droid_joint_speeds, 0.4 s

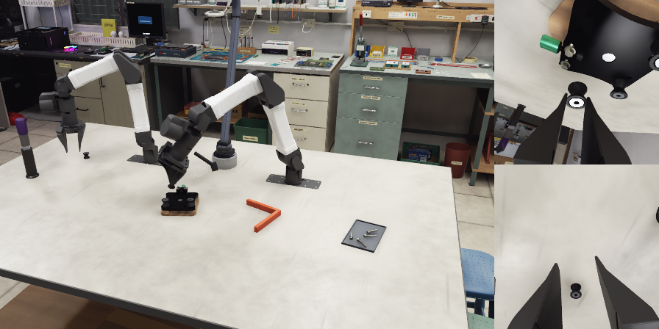R joints -60 4 107 69 92 89, 240 -531 92, -3 -2 -100, 52 -85 1, 44. L joints 43 20 93 36 69 -18, 356 -37 89, 12 -59 -80, 92 36 -13, 23. Camera 1578 656 777, -86 -30 -41, -33 94 -1

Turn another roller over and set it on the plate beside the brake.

[-0.43, -0.07, 0.10, 0.00, 0.48, 0.11, 0.41, 0.10, 0.00, -0.19, 0.68, 0.18, -0.90, 0.75]
